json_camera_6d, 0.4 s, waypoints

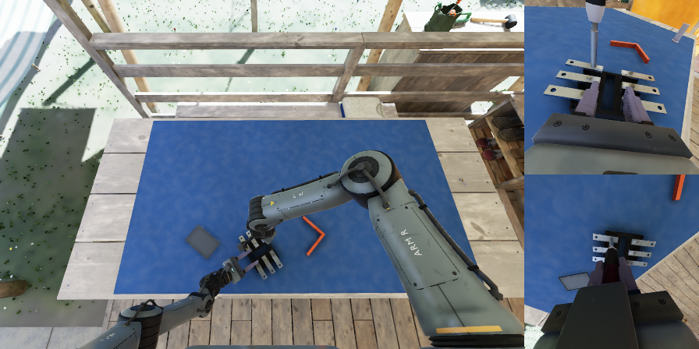R 0 233 824, 0 38 93, 78 58 -24, 27. L -45 372 934, 78 -34 53, 56 77 -32, 45. Base. Head 0 68. Camera 1065, 0 -37 -93
{"right": {"position": [0.000, 0.233, 0.824], "rotation": [0.625, -0.723, 0.292, 0.780, 0.579, -0.236], "gripper": 0.027}, "left": {"position": [-0.045, 0.372, 0.934], "rotation": [0.291, -0.543, -0.787, 0.557, 0.766, -0.323], "gripper": 0.045}, "base": [0.000, 0.000, 0.000], "head": [0.000, 1.187]}

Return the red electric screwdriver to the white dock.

{"right": {"position": [0.001, 0.231, 0.813], "rotation": [0.625, -0.723, 0.293, 0.780, 0.579, -0.236], "gripper": 0.009}, "left": {"position": [-0.047, 0.375, 0.938], "rotation": [0.311, -0.543, -0.780, 0.556, 0.770, -0.314], "gripper": 0.045}, "base": [0.000, 0.000, 0.000], "head": [-0.001, 1.187]}
